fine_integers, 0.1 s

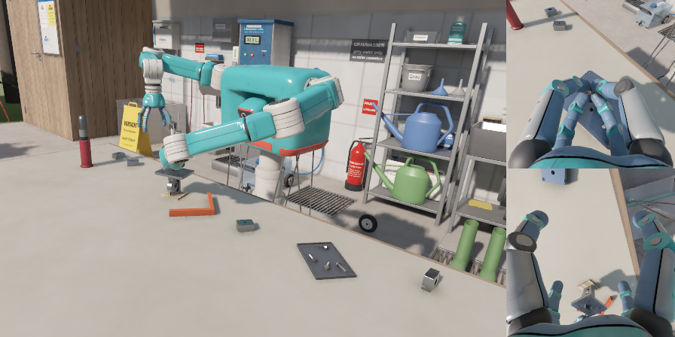R 394 -250 178, -1 1 -100, -51 86 1, 120, tips 0 -67 123, 67 0 124, 0 67 123, -67 0 123. L 477 12 126, -38 -82 -42, -77 2 64, 7, tips 0 10 123, 10 0 122, 0 -10 122, -10 0 123. Base. Camera 1041 986 470, -66 -69 -31, -73 68 6
39371,-24988,17765,8254,-30268,-100,12033,0,-6674,12324,6682,0,12354,0,6698,12331,-6665,0,12340,47721,1199,12585,16529,-11460,2255,655,0,1014,12265,995,0,12229,0,-981,12248,-990,0,12251,0,0,0

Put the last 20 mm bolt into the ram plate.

39373,-24989,17767,8253,-30274,-104,11998,0,-6611,12314,6680,0,12351,0,6731,12309,-6715,0,12337,47644,1327,12177,17035,-11849,2204,0,0,645,12041,478,100,11948,-100,-382,11949,-307,100,11947,0,1,-1
